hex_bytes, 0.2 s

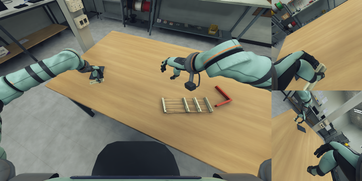R 143 307 296, 0 97 23, -62 -17 77, 38, tips 13 15 104, 18 65 106, 4 65 106. L -218 447 380, 18 95 -27, -21 -23 -95, 15, tips 13 -24 104, 18 -51 105, 4 -50 105. Base. Head 0 48. Camera 582, 0 83 56, 100 0 0

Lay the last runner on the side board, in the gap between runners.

91B95E7B771976F7CD8828008008008008008008008008009A27CD70D72E930720FFF800800800800800800800800800800800800800800
